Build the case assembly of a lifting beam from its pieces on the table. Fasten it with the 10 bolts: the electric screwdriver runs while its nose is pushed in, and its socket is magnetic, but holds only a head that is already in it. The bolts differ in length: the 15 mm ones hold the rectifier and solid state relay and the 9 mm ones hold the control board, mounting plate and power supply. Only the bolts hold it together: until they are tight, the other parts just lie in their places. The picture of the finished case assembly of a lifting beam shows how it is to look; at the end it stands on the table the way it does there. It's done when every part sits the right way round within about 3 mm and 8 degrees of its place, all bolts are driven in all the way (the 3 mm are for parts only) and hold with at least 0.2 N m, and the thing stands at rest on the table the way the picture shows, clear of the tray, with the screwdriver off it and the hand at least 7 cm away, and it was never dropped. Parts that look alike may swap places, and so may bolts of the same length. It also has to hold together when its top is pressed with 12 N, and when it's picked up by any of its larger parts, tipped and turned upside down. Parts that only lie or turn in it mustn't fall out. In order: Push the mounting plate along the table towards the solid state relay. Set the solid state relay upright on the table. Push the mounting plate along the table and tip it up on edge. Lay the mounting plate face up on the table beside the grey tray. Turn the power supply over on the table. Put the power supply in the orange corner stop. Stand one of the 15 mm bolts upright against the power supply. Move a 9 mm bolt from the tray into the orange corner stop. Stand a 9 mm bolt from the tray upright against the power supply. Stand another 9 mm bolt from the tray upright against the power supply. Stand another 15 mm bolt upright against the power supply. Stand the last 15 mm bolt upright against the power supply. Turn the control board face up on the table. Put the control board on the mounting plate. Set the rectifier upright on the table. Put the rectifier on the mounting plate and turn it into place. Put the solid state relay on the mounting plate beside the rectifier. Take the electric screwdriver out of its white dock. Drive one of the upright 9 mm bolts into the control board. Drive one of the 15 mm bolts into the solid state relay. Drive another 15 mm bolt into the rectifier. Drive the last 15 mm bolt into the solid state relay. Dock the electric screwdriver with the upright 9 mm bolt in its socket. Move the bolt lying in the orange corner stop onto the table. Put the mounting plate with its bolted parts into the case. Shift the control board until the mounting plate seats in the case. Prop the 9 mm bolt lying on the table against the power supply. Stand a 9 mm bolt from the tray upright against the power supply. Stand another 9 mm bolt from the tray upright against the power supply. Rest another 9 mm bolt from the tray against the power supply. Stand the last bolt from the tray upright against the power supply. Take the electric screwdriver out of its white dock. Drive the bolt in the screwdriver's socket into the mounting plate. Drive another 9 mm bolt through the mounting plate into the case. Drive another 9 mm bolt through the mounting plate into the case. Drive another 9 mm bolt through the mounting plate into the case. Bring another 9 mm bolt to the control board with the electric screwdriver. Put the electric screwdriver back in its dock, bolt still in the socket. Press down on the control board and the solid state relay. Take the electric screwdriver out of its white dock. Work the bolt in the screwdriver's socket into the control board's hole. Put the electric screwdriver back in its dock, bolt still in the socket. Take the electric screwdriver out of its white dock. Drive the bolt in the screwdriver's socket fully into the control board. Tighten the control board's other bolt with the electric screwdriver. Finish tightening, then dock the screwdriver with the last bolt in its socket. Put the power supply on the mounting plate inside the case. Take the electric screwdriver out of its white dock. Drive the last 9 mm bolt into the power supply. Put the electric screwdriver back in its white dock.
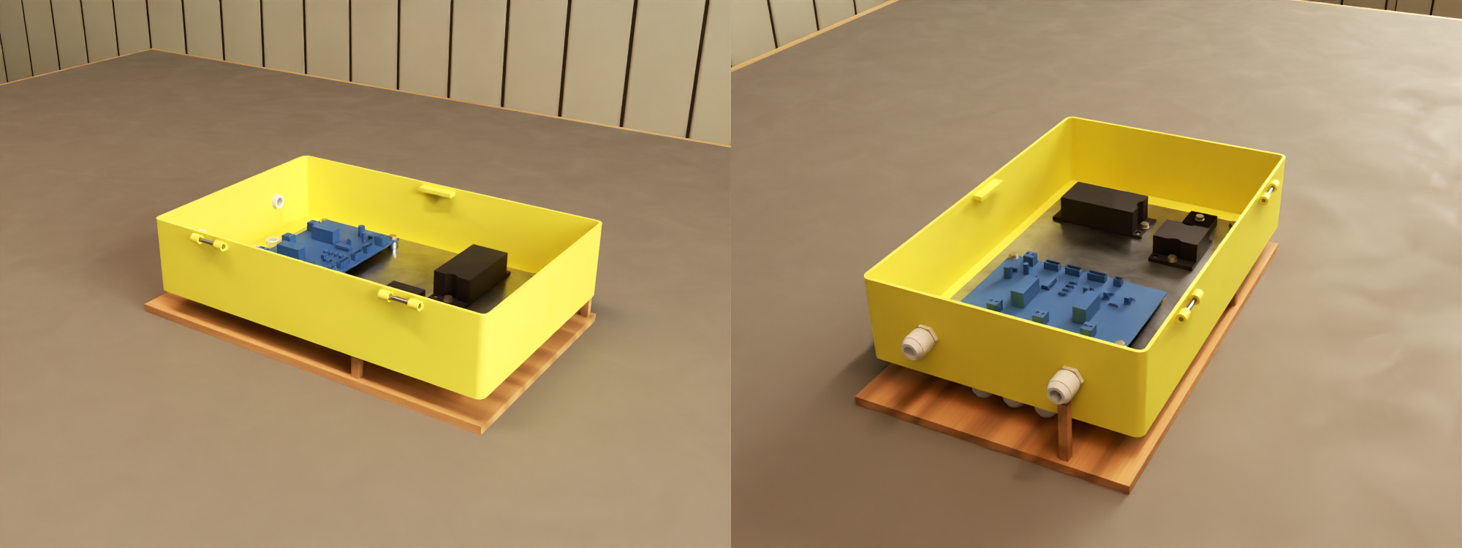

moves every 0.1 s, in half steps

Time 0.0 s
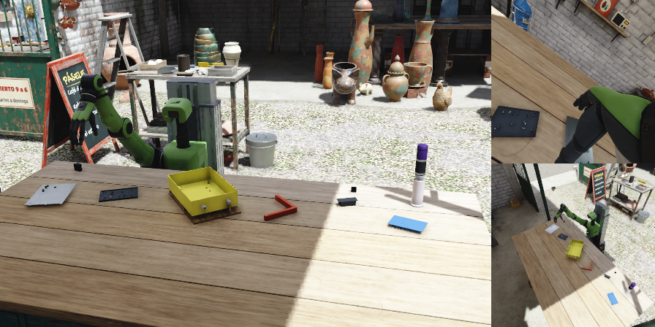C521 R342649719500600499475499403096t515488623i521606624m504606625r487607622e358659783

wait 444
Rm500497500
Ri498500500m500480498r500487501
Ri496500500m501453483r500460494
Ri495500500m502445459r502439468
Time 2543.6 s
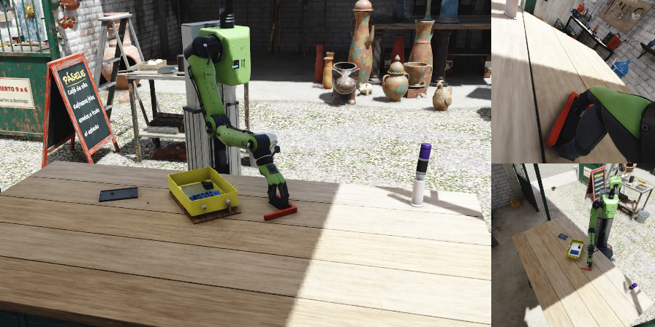C521 R524700673498600497550499413066t515506625i524587625m507587626r490540566e468652753

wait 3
Rt500502500i500498500m500497500
Rt500504500i500495500m500495500
Rt500504500
Rt500504500i500495500m500494500
Rt500504500i500495500m500494500
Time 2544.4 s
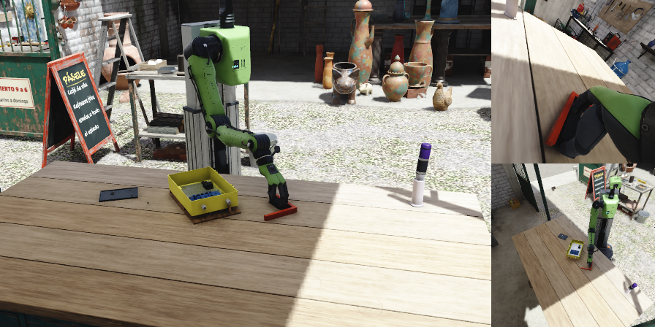C521 R524700673498600497550499413055t515511625i524581625m507581626r490540566e468652753

Rt500504500i500495500m500494500
Rt500499500i500495500m500499500
Rt500503500i500499500m500498499
Rt501512499i499496499m500494498r500500498
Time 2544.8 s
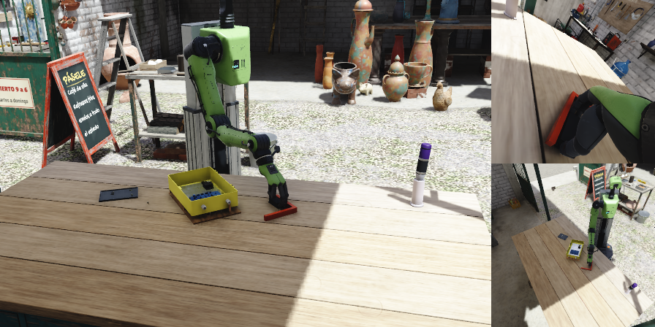C521 R524700673498600497550499413053t515511625i524578626m507578626r490540566e468652753

Rt501521497i499493499m500491497r500500497
Rt502523496i499490498m499490497
Rt501523496i499489498m499488497r500500497
Ri499488498r500500497
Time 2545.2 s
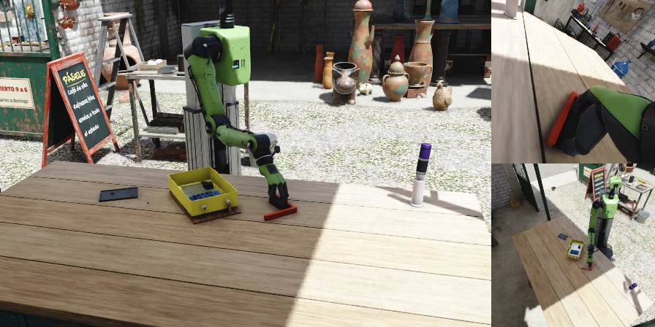C521 R524700673498600497550499413050t515513624i523578625m506578625r490540562e468652753

hold
Rr500500497
hold
Rr500501497
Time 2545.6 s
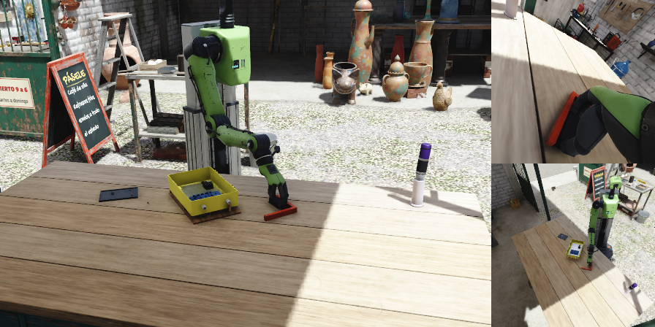C521 R524700673498600497550499413050t515513624i523578625m506578625r490541558e468652753

hold
hold
Rr500501499
hold
Rr500501499
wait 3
Rt500523496
hold
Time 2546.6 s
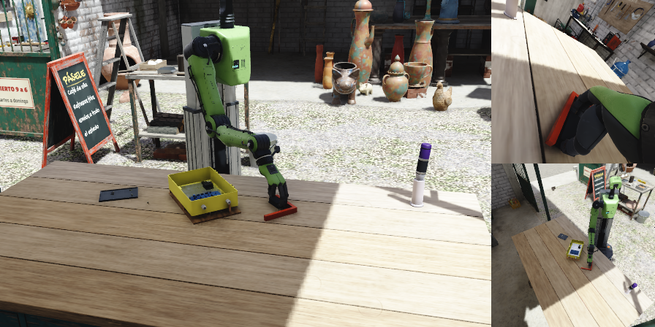C521 R524700673498600497550499413050t515513624i523578625m506578625r490543556e468652753

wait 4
Rt502522496
hold
hold
Rt502523496m500488498
hold
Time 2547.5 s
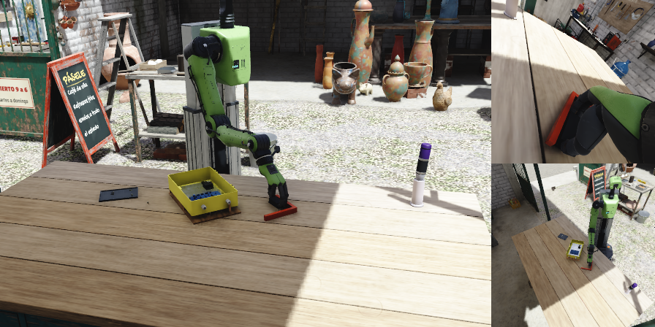C521 R524700673498600497550499413050t514513624i523578625m506578625r490543556e468652753

hold
hold
Ri499489499
hold
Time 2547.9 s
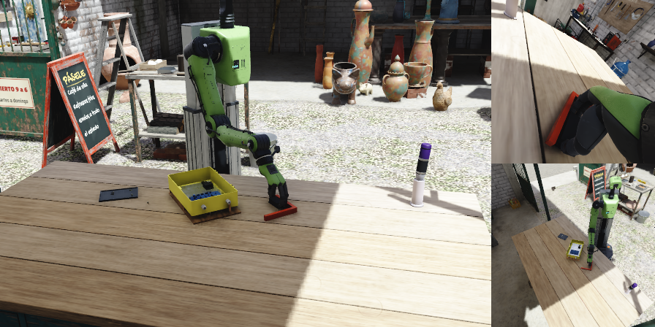C521 R524700673498600497550499413050t514513624i523578625m506578626r490543556e468652753

hold
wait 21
R500500500500502500500
R500500500501502497500
hold
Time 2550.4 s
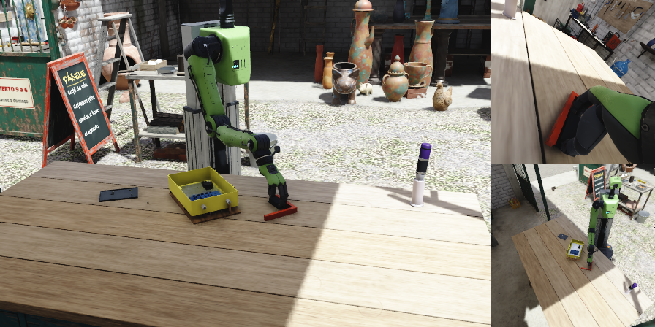C521 R524700673498600497549499413050t514513624i523578625m506578626r490543556e468652753

R498500501500502500500
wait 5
R500500500500500500500
hold
hold
hold
Rt501515498i500493499m500492498
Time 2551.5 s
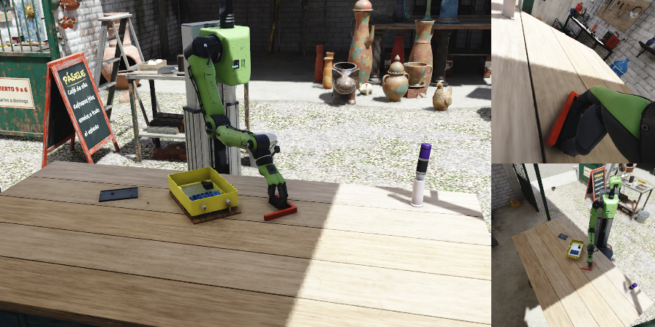C521 R523700673499600498549498413049t514513624i523578625m506578626r490543556e467652753

Rt500504500i500498500m500498500
Rt500499500i500501500m500501500
Rt500498500i500503500m500502500
Rt500497500i500504500m500504500
Rt500495500i500505500m500506500r500500501
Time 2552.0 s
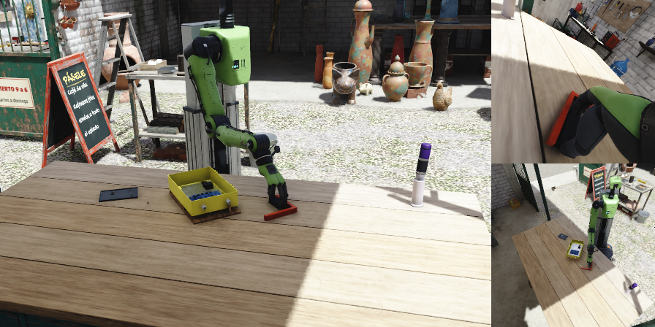C521 R523700673499600498549499413055t514510624i524581626m507580626r490543556e467652753

Rt500494500i500507500m500508500r500499505
Rt500497500i500505500m500505500
Rr500499505
Rr500499505
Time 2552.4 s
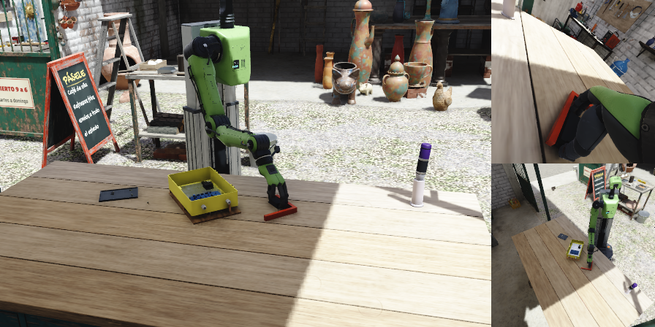C521 R523700673499600498549499413067t514506624i524587626m507587626r490541561e467652753

Rr500499505
hold
Rt501500500
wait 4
R500498500
